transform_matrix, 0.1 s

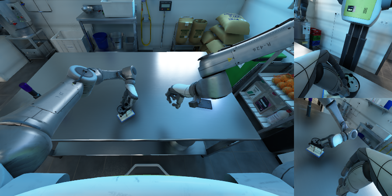R 449 -128 202, -4 10 -99, 79 61 3, 0, tips 18 39 122, 19 62 124, 6 47 80, -11 43 72. L 503 142 88, -60 48 -64, 69 71 -12, 0, tips 18 -42 122, 19 -58 123, 7 -48 68, -11 -47 60. Base. Head 0 52. Camera 131 -1 661, 61 0 -79, 0 -100 0
right matrix: -0.605 0.795 -0.043 0.449 0.789 0.606 0.099 -0.128 0.105 0.026 -0.994 0.202; gripper: 0.000; thumb: 0.018 0.039 0.122; index: 0.019 0.062 0.124; middle: 0.006 0.047 0.080; ring: -0.011 0.043 0.072
left matrix: -0.397 0.693 -0.601 0.503 0.515 0.711 0.479 0.142 0.760 -0.119 -0.639 0.088; gripper: 0.000; thumb: 0.018 -0.042 0.122; index: 0.019 -0.058 0.123; middle: 0.007 -0.048 0.068; ring: -0.011 -0.047 0.060
base: 0.000 0.000 0.000
head: 0.000 0.908

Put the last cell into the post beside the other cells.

right matrix: -0.605 0.795 -0.043 0.450 0.789 0.606 0.097 -0.128 0.103 0.025 -0.994 0.201; thumb: 0.018 0.040 0.122
left matrix: -0.397 0.693 -0.602 0.503 0.515 0.711 0.479 0.142 0.760 -0.120 -0.639 0.087; thumb: 0.018 -0.048 0.120; index: 0.020 -0.053 0.121
